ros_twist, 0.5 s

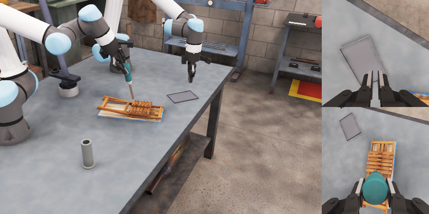R 404 -58 262, 28 40 -87, 43 -86 -26, 34. L 601 256 131, 0 0 -100, 48 -88 0, 8. Camera 1077 -1069 772, -38 78 -51, 89 45 3

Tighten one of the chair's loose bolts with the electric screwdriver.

right_twist: {linear: {x: 0.023, y: 0.003, z: -0.037}, angular: {x: -0.49, y: 0.01, z: 0.02}}
right_gripper: {position: 0.000}
left_twist: {linear: {x: 0.000, y: -0.001, z: 0.000}, angular: {x: 0.00, y: 0.00, z: 0.00}}
left_gripper: {position: 0.009}
